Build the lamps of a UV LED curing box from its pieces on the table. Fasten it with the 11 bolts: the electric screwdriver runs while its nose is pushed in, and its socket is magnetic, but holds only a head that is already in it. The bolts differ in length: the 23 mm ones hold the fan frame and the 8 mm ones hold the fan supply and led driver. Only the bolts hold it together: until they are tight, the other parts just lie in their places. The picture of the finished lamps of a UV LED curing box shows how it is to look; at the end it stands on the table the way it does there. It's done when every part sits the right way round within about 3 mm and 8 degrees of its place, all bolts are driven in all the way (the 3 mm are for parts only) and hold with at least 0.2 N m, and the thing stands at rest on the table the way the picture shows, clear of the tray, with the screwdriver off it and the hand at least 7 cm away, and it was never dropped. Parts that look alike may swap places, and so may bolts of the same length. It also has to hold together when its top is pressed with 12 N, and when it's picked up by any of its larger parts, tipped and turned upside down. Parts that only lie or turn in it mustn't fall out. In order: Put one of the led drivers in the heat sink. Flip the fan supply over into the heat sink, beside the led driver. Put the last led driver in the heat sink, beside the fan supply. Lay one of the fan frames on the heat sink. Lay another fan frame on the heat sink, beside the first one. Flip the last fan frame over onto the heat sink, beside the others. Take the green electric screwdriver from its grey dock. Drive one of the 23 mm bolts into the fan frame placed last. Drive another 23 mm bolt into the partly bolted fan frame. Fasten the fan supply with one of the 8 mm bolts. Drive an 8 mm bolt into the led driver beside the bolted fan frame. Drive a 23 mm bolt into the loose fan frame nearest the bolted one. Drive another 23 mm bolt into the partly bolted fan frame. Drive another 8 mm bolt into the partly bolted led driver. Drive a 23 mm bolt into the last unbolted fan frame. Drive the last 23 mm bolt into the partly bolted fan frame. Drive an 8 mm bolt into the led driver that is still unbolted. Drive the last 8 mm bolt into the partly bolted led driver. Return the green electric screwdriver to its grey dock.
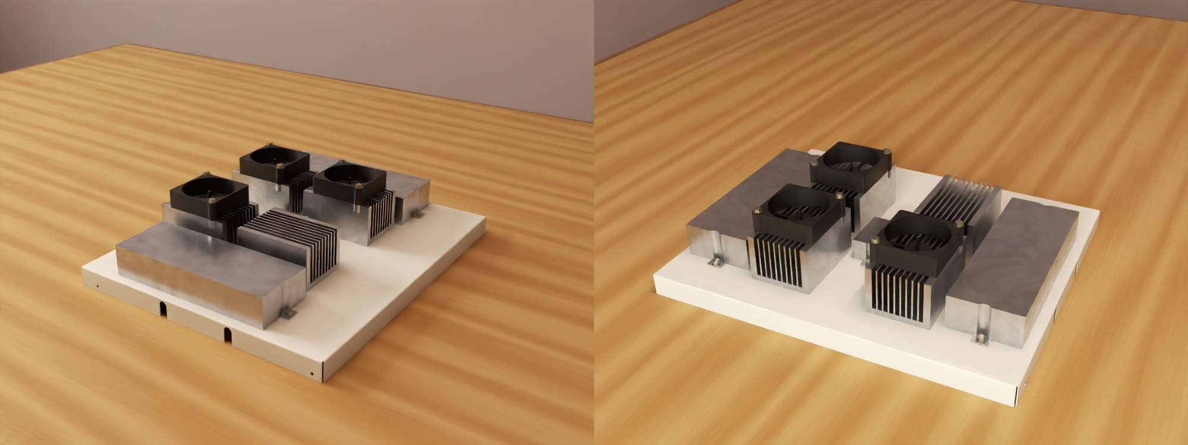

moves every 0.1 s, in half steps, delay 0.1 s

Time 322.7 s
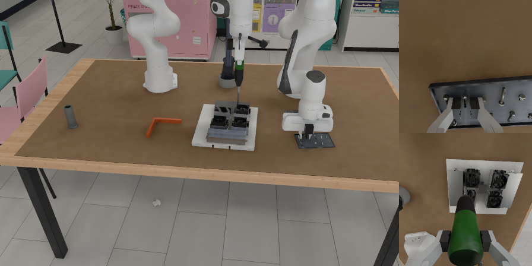C536 R535662602500600500486500401037e453570680 L602732559500600499600500491011e609584611

R500498500
hold
hold
R500498500
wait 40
L500500500500500500497
hold
hold
L500500500500500500497
hold
hold
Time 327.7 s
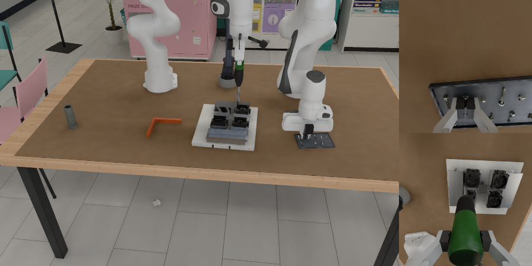C536 R535662602500600500486500401037e453570679 L602732559500600499600500491002e609584611

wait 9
L499496498
R499500498 L499490498
R499502498 L499474498
L500460500503498501500
R498506501 L498452501504494507500
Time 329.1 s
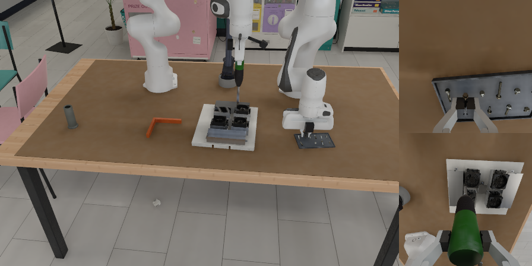C536 R535662602501600501486501401037e453570679 L602729559500600499600500491002e609583614

R498508501 L496454501504488511500
L494468500505482517500
R501506502 L491480499509478522500
L489490499510474526500
L489492499508474527500
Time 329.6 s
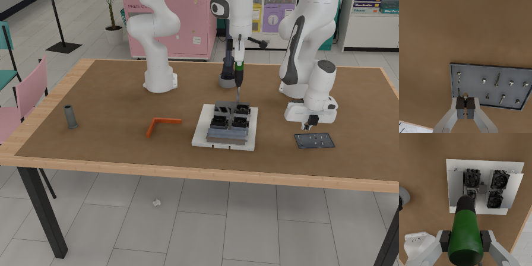C536 R535663602501600500485500401037e453570679 L600720559485599503599514506002e614577622

R500506500 L490494501510474526500
L490492501512474526500
L488492502514476525500
L490492503514476525500
L491492505515476527500
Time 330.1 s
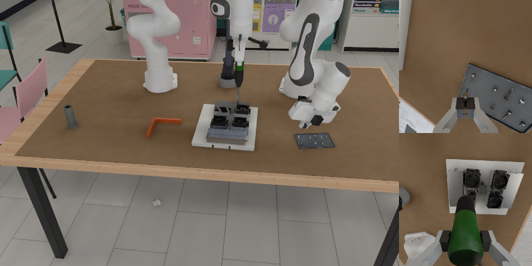C536 R535663602500600500486500401037e453570679 L597718559462592507588535531002e618577622

R498506501 L491490505517476526500
L490490503518478526500
L491490505518480526500
L492492507520480525500
L490492507522480525500
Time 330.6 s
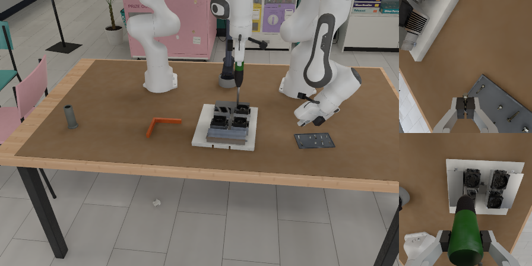C536 R535663602501600500486500401037e453570679 L595716561440579509570547554002e622578621

L490492507522480525500
L492492509523482526500
L492492509525484526500
L492492507525484526500
L491492505526484523500
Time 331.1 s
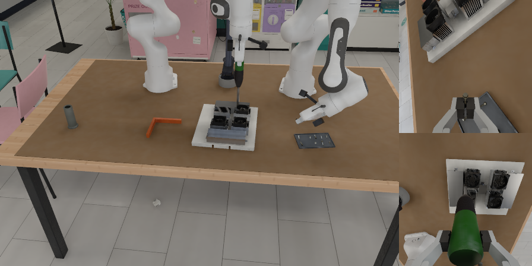C536 R535663602501600500486500401037e453570679 L592714563422561512548546575002e626580618

L493492504526486523500
L491490505527488525500
L491490505529488525500
L491492505529490525500e533524477
L490490503529490525500
